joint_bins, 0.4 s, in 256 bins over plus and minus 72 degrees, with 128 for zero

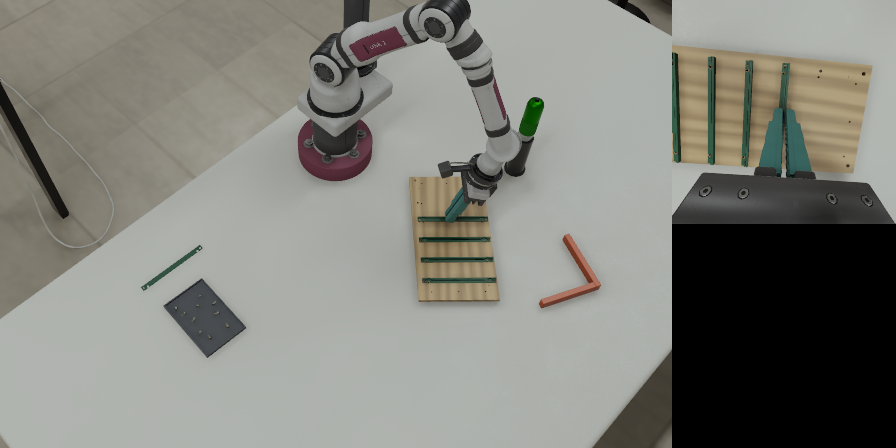R joints -13 40 112 -26 50 -35, 314 35 35, -20 -20 -96, -71 70 0, 4. Camera 769 -769 1345, -39 39 -83, 71 71 0

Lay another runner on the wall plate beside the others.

128 130 127 128 127 129 14
